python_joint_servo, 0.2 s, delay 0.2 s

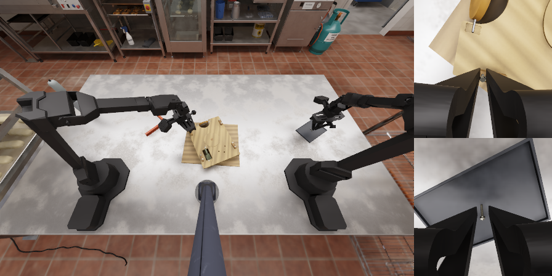R joints -23 0 130 0 50 147, 328 -582 793, 0 0 -100, -18 98 0, 12. L joints 57 17 98 0 54 0, 304 88 827, 10 -15 -98, -84 -54 0, 6. Head 0 60. Camera -93 0 1412, 50 0 -87, 0 -100 0
right.servo_j([-0.396, 0.000, 2.264, -0.001, 0.877, 2.566])
right.gripper.move(0.012)
left.servo_j([1.001, 0.302, 1.714, 0.000, 0.947, -0.001])
left.gripper.move(0.006)
head.move(0.001, 1.046)

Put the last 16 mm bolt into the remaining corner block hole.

right.servo_j([-0.397, 0.004, 2.285, -0.001, 0.836, 2.566])
left.servo_j([1.001, 0.306, 1.714, 0.000, 0.943, -0.001])
left.gripper.move(0.000)
